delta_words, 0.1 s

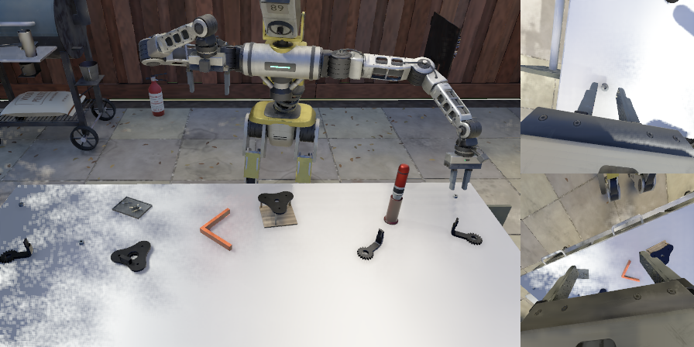R -168 562 1284, 0 100 -1, 99 0 -16, 110. L 714 874 1164, 0 97 -26, -100 0 -2, 34. Base. Camera 1685, 0 58 82, 100 -1 0

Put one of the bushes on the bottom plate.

L right 1 down 3 B500500500
